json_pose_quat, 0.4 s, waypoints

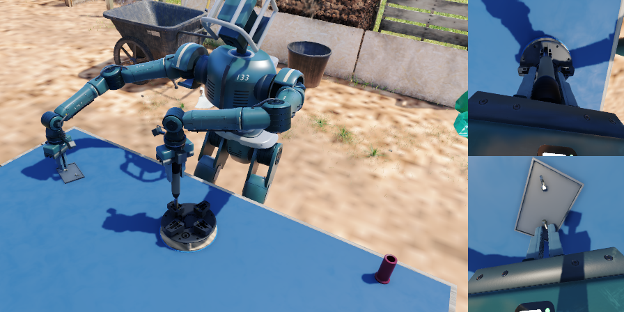R 498 -530 27, 0 0 -100, 98 21 0, 10. L 482 23 209, 0 0 -100, -91 41 0, 35. Base. Camera 1268 615 980, -74 -36 -57, -48 87 7
{"right": {"position": [0.498, -0.530, 0.027], "rotation": [0.000, 0.627, 0.779, 0.001], "gripper": 0.010}, "left": {"position": [0.482, 0.023, 0.209], "rotation": [0.002, -0.544, 0.839, -0.001], "gripper": 0.035}, "base": [0.000, 0.000, 0.000]}

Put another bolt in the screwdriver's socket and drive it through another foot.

{"right": {"position": [0.499, -0.531, 0.018], "rotation": [0.000, 0.620, 0.785, 0.001]}, "left": {"position": [0.482, 0.023, 0.204], "rotation": [0.001, -0.544, 0.839, -0.002], "gripper": 0.000}}
